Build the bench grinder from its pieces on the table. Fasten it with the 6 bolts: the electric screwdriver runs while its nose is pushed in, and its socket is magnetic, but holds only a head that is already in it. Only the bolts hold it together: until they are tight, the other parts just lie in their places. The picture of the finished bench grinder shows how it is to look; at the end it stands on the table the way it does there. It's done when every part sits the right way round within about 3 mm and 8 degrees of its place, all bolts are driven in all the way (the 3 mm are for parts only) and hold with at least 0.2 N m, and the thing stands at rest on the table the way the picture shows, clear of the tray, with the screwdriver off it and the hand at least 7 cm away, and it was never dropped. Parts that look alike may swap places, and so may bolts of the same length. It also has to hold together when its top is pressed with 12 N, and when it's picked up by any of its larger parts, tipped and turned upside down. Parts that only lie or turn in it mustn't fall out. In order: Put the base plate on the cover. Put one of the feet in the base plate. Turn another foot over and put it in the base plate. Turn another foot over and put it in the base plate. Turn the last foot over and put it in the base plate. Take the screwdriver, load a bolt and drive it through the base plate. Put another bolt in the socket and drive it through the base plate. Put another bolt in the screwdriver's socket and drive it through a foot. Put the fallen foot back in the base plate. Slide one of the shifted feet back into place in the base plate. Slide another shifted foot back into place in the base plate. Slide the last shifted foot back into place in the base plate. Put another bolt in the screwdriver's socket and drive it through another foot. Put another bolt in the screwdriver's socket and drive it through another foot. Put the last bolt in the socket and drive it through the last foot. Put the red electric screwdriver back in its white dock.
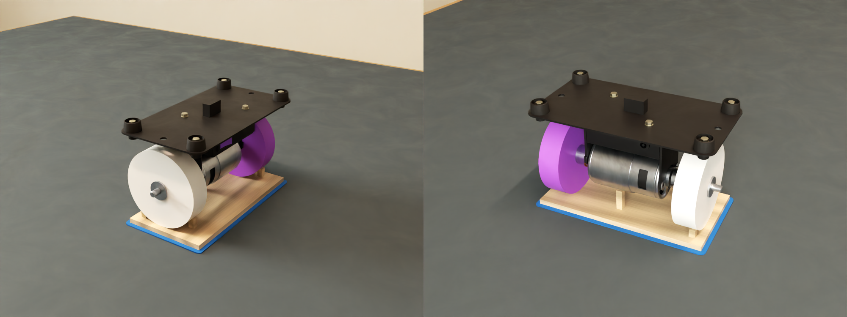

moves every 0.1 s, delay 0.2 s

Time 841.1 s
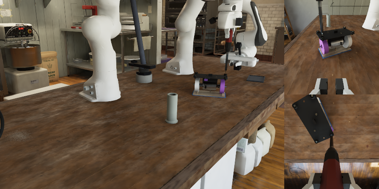C518 R604525561501600500565499576027e490439543 L626566600436517425424500565011e616447662

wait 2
R500500500
R500503499
R500505499
R500504499
R500502500
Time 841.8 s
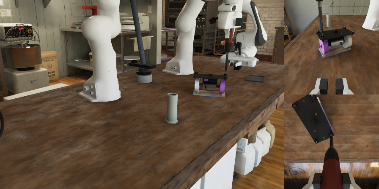C518 R604525561501600500565499576027e490439543 L626566600436517425424500565011e616447662

R500502500
hold
R500501500
R500501500
hold
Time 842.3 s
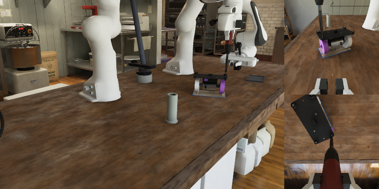C518 R604527560501600500565499576027e490440543 L626566600436517425424500565011e616447662

R500500500
R500500500
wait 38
R500500500
hold
R500501500
hold
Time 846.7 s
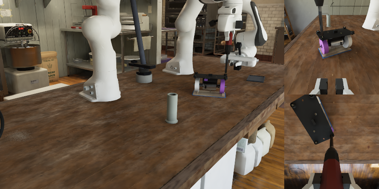C518 R604528560501600500565499576027e490440543 L626566600436517425424500565011e616447662

hold
R500500500
R500501500
hold
R500501500
hold
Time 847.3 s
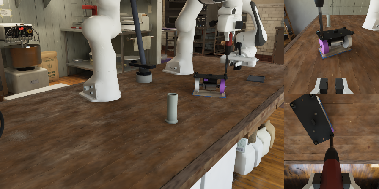C518 R604528560501600500565499576027e491440542 L626566600436517425424500565011e616447662

R500501500
R501501499
R501501500
R501501501
R499501502
hold
R498501501
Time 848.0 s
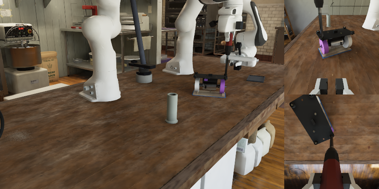C518 R604528560500600500565500576027e491440542 L626566600436517425424500565011e616447662

R498501500
R498501499
R500501498
hold
R501500500
